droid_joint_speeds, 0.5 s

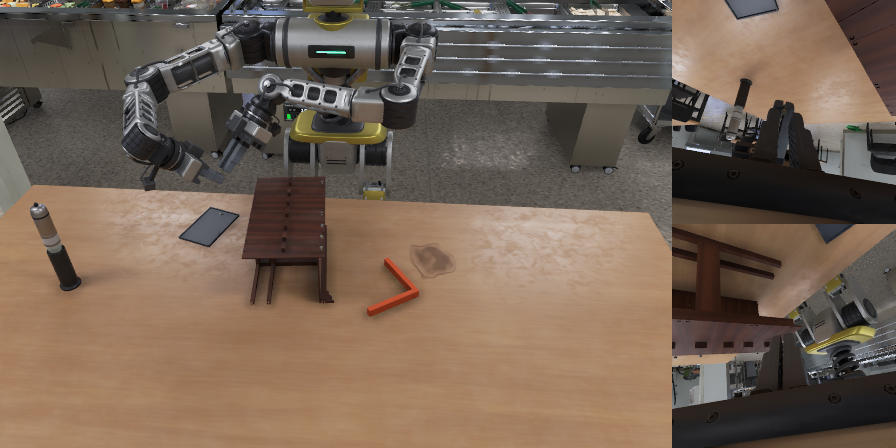R joints 74 51 -73 76 123 -106 76, 414 -242 218, -49 51 -70, -72 -69 0, 2. L joints 83 -6 -89 97 44 -70 63, 396 -221 239, 49 -51 -71, 72 69 0, 12. Torso joints 417. Base. Camera 1437 143 888, -79 -8 -61, -9 100 -1

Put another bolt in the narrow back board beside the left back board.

[0.00, 0.00, 0.00, 0.00, 0.00, 0.00, 0.00, 1.00, -0.02, -0.03, -0.02, -0.07, -0.02, 0.04, -0.02, 0.89, 0.000, 0.000, 0.000, 0.000]
